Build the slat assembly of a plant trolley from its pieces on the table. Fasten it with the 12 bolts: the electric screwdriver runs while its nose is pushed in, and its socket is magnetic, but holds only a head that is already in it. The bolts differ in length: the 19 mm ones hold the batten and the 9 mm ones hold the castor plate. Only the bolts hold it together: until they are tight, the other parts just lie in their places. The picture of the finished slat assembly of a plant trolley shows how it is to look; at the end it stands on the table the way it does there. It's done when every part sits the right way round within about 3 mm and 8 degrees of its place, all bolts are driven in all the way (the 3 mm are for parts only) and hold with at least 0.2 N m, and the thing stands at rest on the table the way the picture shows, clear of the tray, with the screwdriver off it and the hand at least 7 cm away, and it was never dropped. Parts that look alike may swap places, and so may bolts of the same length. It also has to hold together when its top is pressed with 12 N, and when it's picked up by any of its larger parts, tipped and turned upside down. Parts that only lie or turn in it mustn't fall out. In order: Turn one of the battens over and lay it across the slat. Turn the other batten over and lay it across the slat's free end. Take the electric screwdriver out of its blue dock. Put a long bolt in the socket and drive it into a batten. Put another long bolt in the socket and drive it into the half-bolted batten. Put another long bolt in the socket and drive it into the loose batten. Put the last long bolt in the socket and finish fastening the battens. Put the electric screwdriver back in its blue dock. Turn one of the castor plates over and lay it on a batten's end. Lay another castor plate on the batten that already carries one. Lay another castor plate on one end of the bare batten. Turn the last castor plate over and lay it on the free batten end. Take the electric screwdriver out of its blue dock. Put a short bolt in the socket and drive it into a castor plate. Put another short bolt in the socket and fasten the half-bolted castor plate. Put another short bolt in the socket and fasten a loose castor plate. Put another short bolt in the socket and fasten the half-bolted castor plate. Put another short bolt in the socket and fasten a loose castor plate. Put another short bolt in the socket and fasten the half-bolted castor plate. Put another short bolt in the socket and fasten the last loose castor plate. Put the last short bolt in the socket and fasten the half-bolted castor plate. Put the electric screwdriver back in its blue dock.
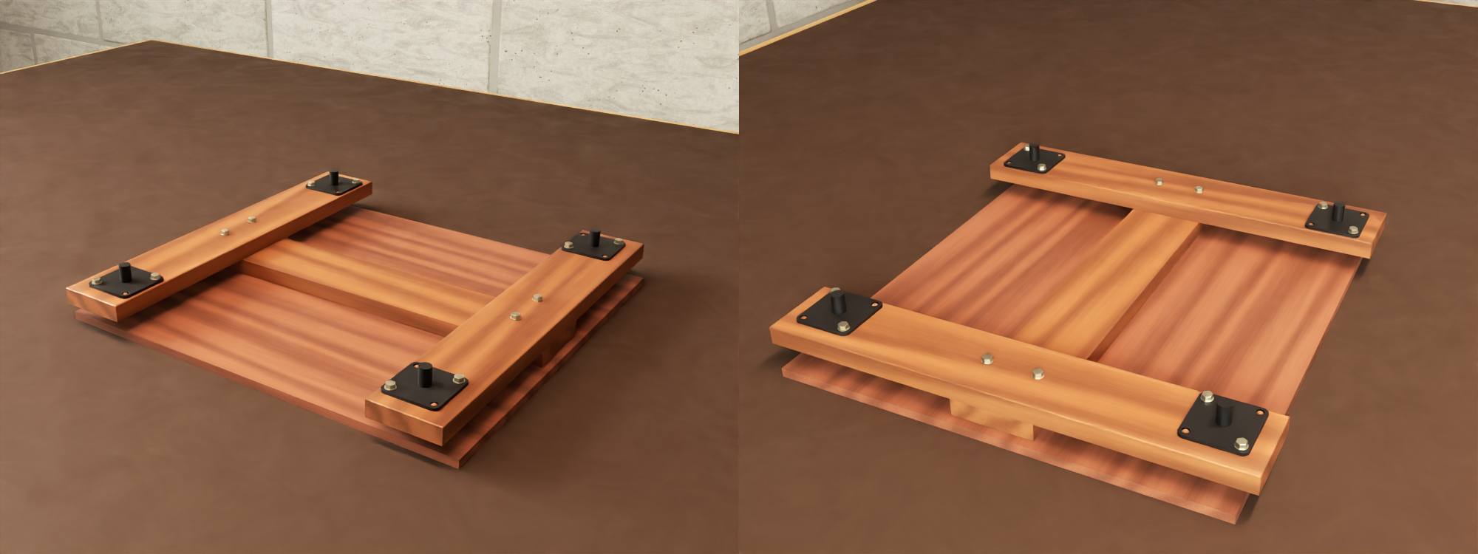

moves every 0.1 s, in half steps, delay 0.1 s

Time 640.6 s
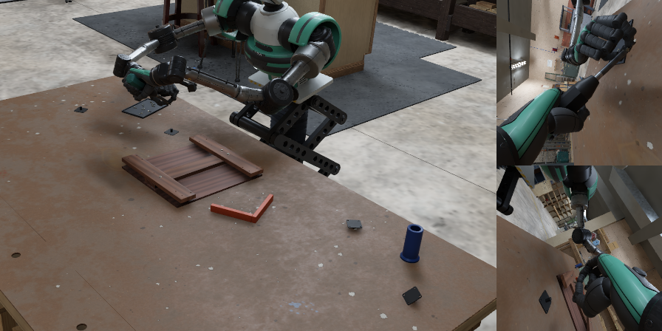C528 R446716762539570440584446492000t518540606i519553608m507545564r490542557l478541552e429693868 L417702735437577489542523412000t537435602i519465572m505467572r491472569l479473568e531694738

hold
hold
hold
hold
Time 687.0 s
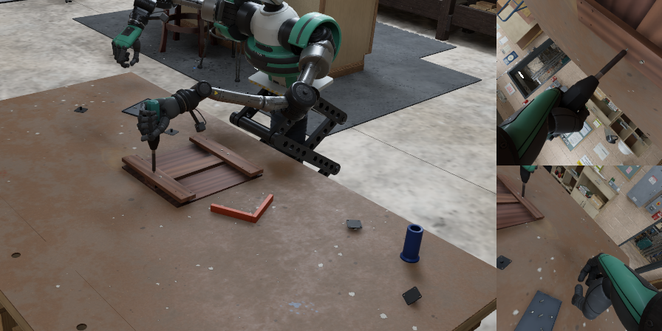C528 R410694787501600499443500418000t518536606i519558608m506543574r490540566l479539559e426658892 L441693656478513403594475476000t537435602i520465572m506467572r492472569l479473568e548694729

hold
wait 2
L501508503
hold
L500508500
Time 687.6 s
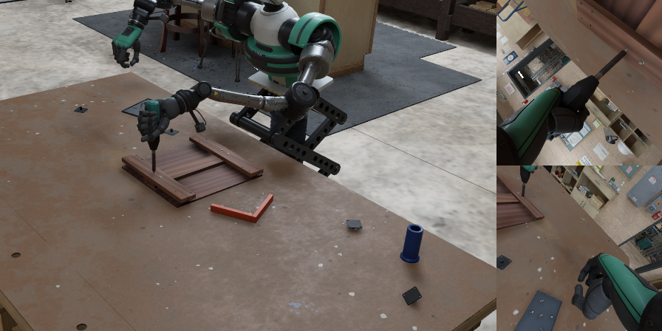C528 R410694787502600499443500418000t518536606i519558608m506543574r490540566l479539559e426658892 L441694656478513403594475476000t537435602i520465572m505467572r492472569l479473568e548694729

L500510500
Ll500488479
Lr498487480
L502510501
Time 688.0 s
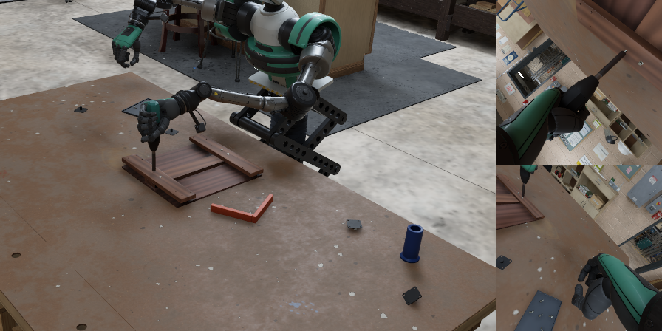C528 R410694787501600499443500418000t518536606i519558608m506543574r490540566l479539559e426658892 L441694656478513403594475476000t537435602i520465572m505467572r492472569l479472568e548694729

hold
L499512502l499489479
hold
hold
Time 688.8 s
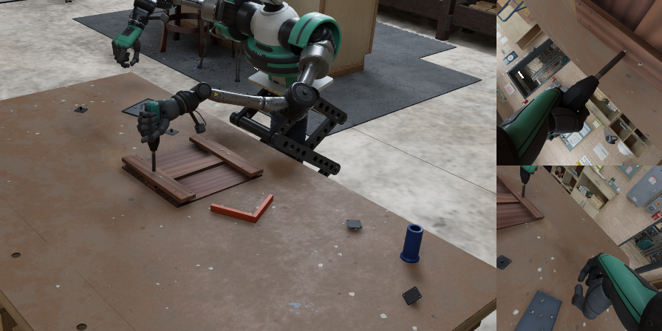C528 R410694787501600499443500418000t518536606i519558608m506543574r490540566l479539559e426658892 L441695656478513403594475476000t537435601i520465572m505467572r491472569l479472568e548694729

L499512502
hold
hold
L501512503
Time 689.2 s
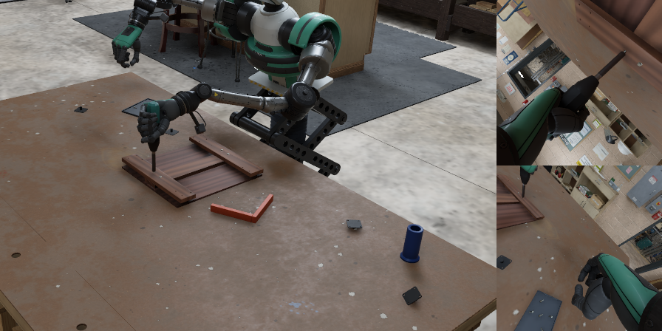C528 R410694787501600499443500418000t518536606i519558608m506543574r490540566l479539559e426658892 L441695656478513403594475476000t537435601i520465572m505467572r491472569l479472568e548694729

L501514503
Lt497496498
hold
Lt497496499
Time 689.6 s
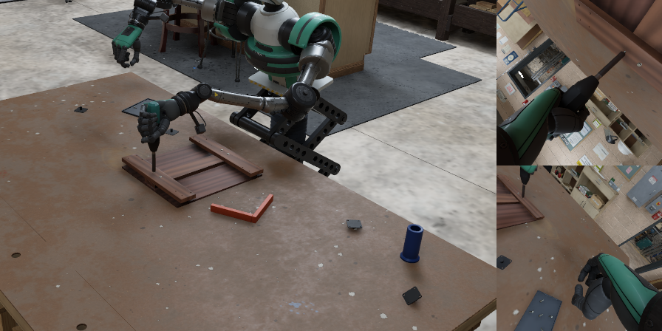C528 R410694787501600499443500418000t518536606i519558608m506543574r490540566l479539559e426658892 L441695656478513403594475476000t537435601i520465572m505467572r491472569l479472568e548695729

Ll499489480
hold
hold
hold
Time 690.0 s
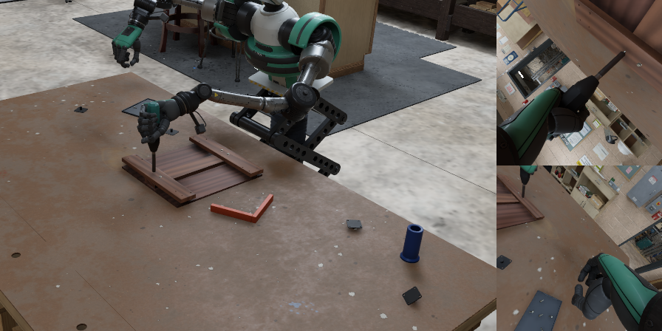C528 R410694787501600499443500418000t518536606i519558608m506543574r490540566l479539559e426658892 L441695656478513403594475476000t537435602i520465572m505467572r491472569l479472568e548695729

L500514500
hold
Lt498495497
hold
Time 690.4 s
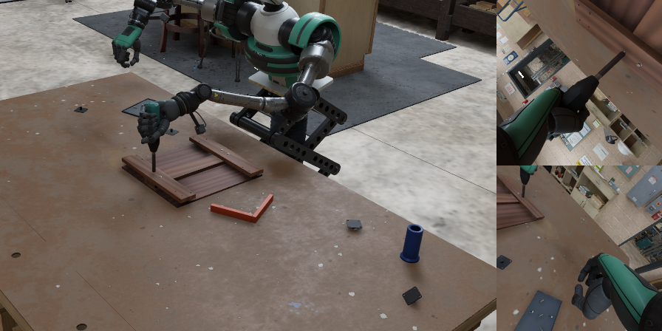C528 R410694787501600499443500418000t518536606i519558608m506543574r490540566l479539559e426658892 L441695656478513403594475476000t537435602i520465572m505467572r491472569l479472568e548695729

Lr499486480
Li502493480
hold
hold
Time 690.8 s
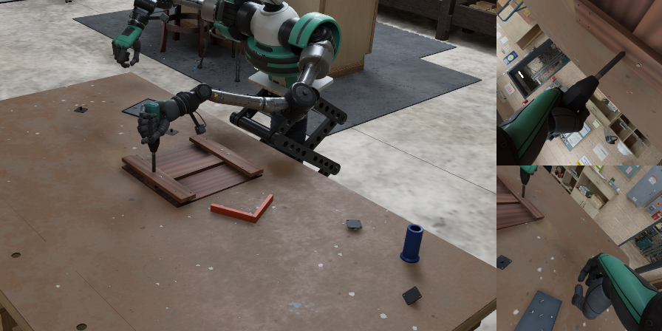C528 R410694787501600499443500418000t518536606i519558608m506543574r490540566l479539559e426658892 L441695656478513403594475476000t537435602i520465572m505467572r491472569l479472568e548695729

L501514503t497494497
hold
hold
hold
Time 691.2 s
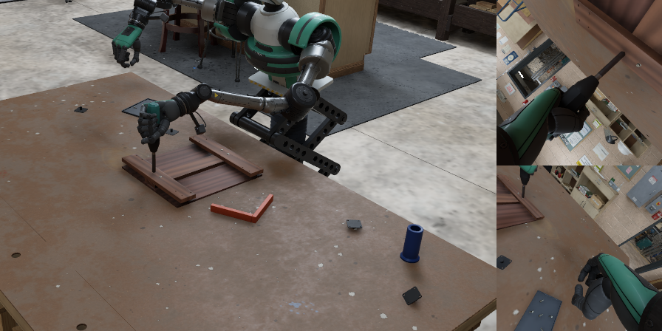C528 R410694787501600499443500418000t518536606i519558608m506543574r490540566l479539559e426658892 L441695656478513403594475476000t537435602i520465572m505467572r491472569l479472568e548695729

L499514502
hold
Lt497494496
hold
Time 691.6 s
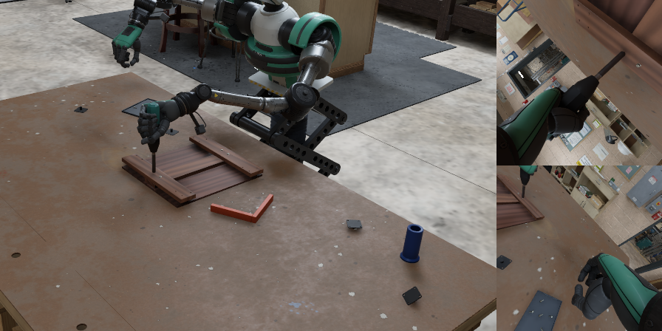C528 R410694787501600499443500418000t518536606i519558608m506543574r490540566l479539559e426658892 L441695656478513403594475476000t537435602i520465572m505467572r491472569l479472568e548695730

hold
hold
L502514501
hold
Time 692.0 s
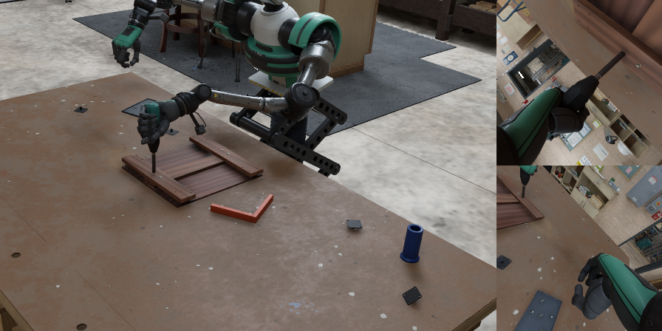C528 R410694787501600499443500418000t518536606i519558608m506543574r490540566l479539559e426658892 L441696656478513403594475476000t537435602i520465572m505467572r491472569l479472568e548695730

hold
L499514502
hold
hold
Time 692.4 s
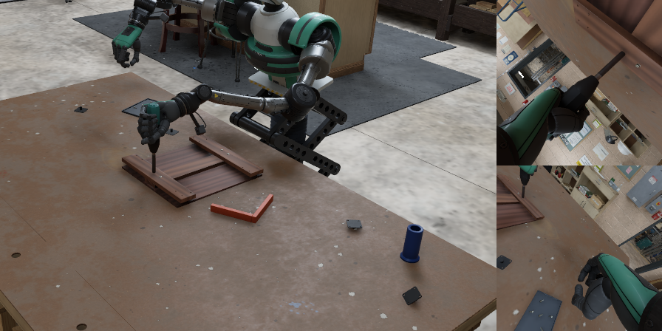C528 R410694787501600499443500418000t518536606i519558608m506543574r490540566l479539559e426658892 L441696656478513403594475476000t537435602i520465572m505467572r491472569l479472568e548695730

hold
hold
hold
hold
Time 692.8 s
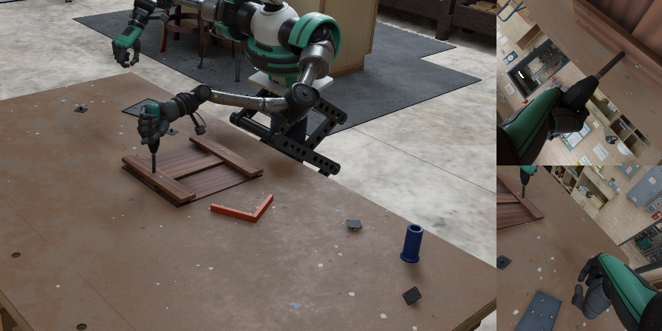C528 R410694787501600499443500418000t518536606i519558608m506543574r490540566l479539559e426658892 L441696656478513403594475476000t537435602i520465572m505467572r491472569l479472568e548695730

L501514503
Ll499489479
hold
L500514500
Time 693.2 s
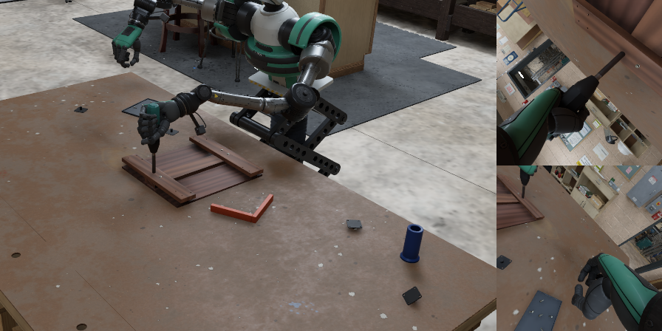C528 R410694787501600499443500418000t518536606i519558608m506543574r490540566l479539559e426658892 L441696656478513403594475476000t537435602i520465572m505467572r491472569l479473568e548695730

hold
Li502493481
hold
hold
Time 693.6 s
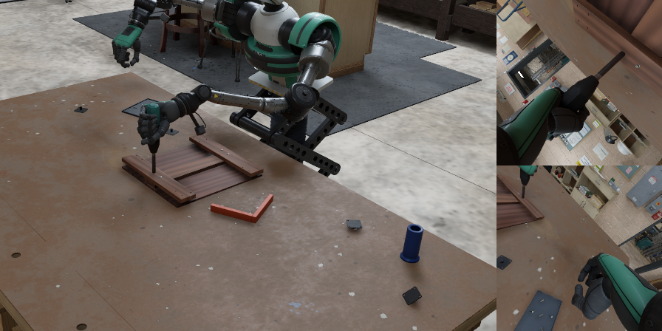C528 R410694787501600499443500418000t518536606i519558608m506543574r490540566l479539559e426658892 L441696656479513403594475476000t537435602i520465572m505467572r491472569l479473568e548695730

Lt498495497
Ll500488479
hold
Le499516509
hold
Lr498487480
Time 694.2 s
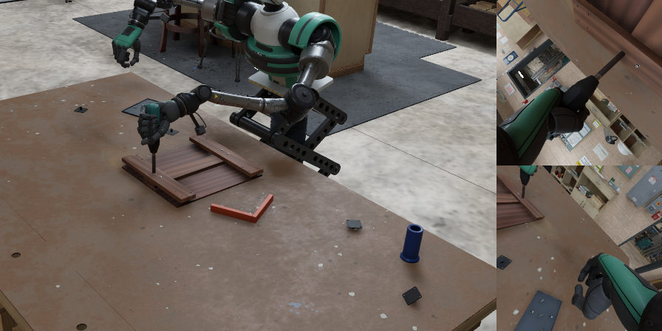C528 R410694787501600499443500418000t518536606i519558608m506543574r490540566l479539559e426658892 L441696656478513403594475476000t537435601i520465572m505467572r491472569l479472568e548696730

hold
L501512498503500499500
L503510495506500501500t497495498
L504508493508500502500l499489479
L505506491510500503500
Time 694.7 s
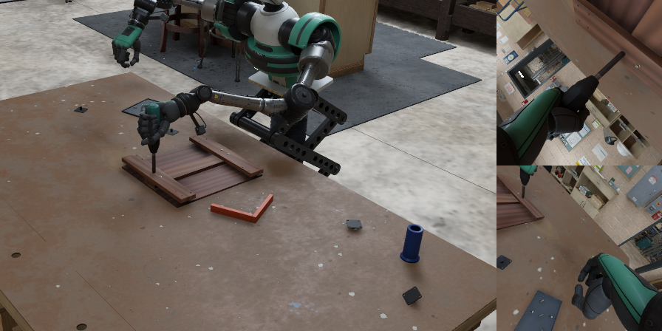C528 R410694787501600499443500418000t518536606i519558608m506543574r490540566l479539559e426658892 L441696656478514403594476475000t537435601i520465572m505467572r491472569l479472568e548696730

L505508487512500503500
L507510485514500504500
L508512484516500505500
L508512484516500505500
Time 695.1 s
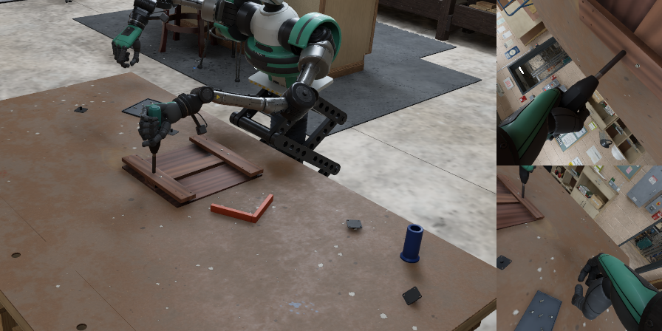C528 R410694787501600499443500418000t518536606i519558608m506543574r490540566l479539559e426658892 L442697653478521405595481474000t537435602i520465572m505467572r491472569l479472568e548694729

L508512484516500505500l499489480
L508512484517500506500t497494496
L508512484517502506500
L508512484516502505500
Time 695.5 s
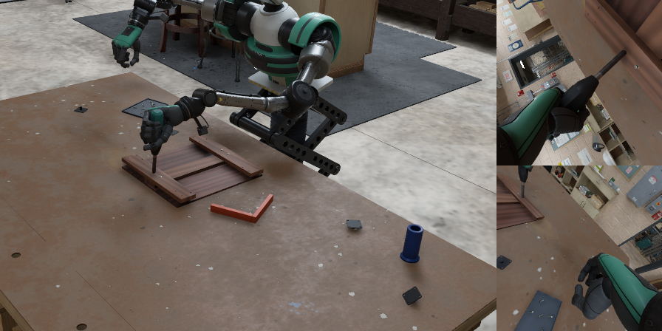C528 R410694787501600499443500418000t518536606i519558608m506543574r490540566l479539559e426658892 L444699649477531408595488472000t537435602i520465572m505467572r491472569l479472568e547692729

L507510485514500504500
R500500500 L505508487514500504500
L504504489512500503500
L504500489512500503500
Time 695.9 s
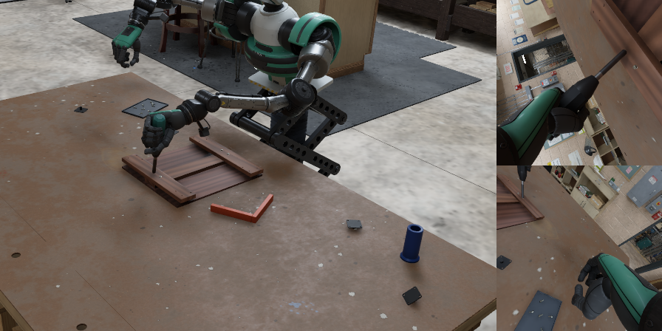C528 R410694787501600499443500418000t518536606i519558608m506543574r490540566l479539559e426658892 L445701646475540412596495471000t537435602i520465572m505467572r491472569l479472568e546691729

L505492491511500504500
L504482493511502504500
hold
L502490501
